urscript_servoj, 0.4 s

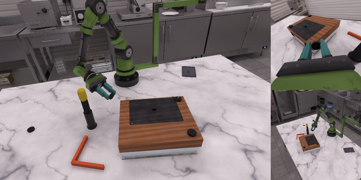R joints 51 24 -9 133 50 93 -5, 316 -129 139, 74 58 -33, 62 -79 0, 32. Camera 941 -127 592, -80 16 -58, 23 97 -5
servoj([0.8900, 0.4269, -0.1496, 2.3226, 0.8648, 1.6261, -0.0867])
rq_move(168)

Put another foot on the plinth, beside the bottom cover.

servoj([0.8797, 0.6103, 0.0086, 2.2644, 0.8662, 1.7761, -0.2813])
rq_move(181)
